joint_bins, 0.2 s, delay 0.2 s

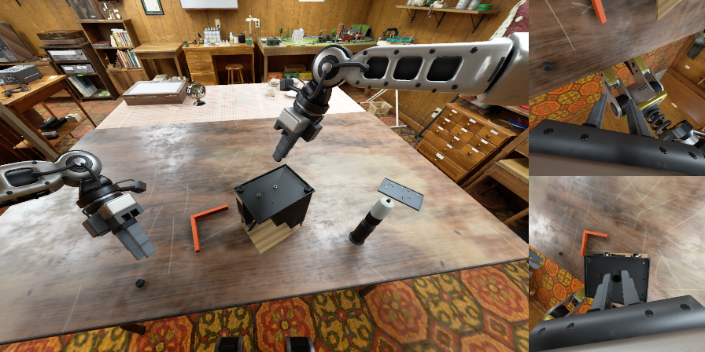R joints 105 31 -104 93 -66 64 11, 473 -42 281, 1 37 -93, 72 -65 -25, 18. L joints 74 76 -95 109 -56 84 10, 268 261 175, -50 -50 -71, -8 -78 62, 34. Torso joints 448. Base. Head 0 46. Camera 121 0 562, 70 0 -72, 0 -100 0

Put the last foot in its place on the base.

126 113 119 113 120 138 130 27 116 153 120 155 66 105 113 78 128 128 128 128 128 128
